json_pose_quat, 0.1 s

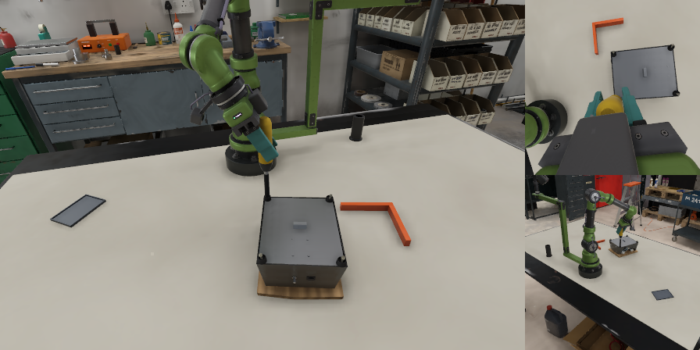R 316 -10 221, 11 49 -86, 98 -21 0, 35. Camera 825 -128 505, -82 16 -56, 22 97 -4
{"arm": {"position": [0.316, -0.010, 0.221], "rotation": [0.164, -0.750, -0.607, -0.206], "gripper": 0.035}}

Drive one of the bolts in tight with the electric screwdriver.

{"arm": {"position": [0.315, -0.009, 0.217], "rotation": [0.162, -0.750, -0.607, -0.204], "gripper": 0.000}}
